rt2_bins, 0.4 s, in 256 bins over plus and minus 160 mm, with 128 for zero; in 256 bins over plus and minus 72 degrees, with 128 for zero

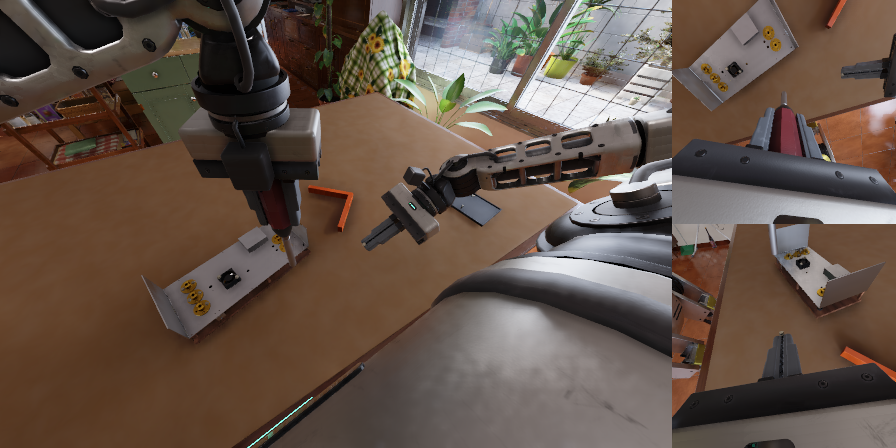R 286 -240 80, 14 83 -54, 99 -8 14, 2. L 304 -87 240, 0 0 -100, -57 -82 0, 28. Base. Head -33 50. Camera 105 -42 448, 54 -35 -77, -55 -84 0

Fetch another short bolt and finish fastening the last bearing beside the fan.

0 138 199 136 153 136 124 255 128 128 128 128 128 128 255 128 128 128 128 128
